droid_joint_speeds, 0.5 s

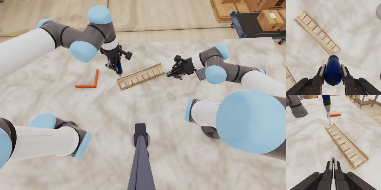R joints -16 -22 151 117 45 79, 347 -187 124, 6 72 -69, 99 -14 -6, 2. L joints 27 -9 118 110 87 -86, 360 104 217, 0 -5 -100, -92 39 -2, 36. Camera -100 -3 841, 41 -2 -91, -6 -100 0

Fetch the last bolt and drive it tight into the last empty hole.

[0.34, 0.21, -0.01, 0.35, -0.21, 0.09, 1.00, 0.00, 0.00, -0.02, -0.02, 0.00, 0.00, 0.69]
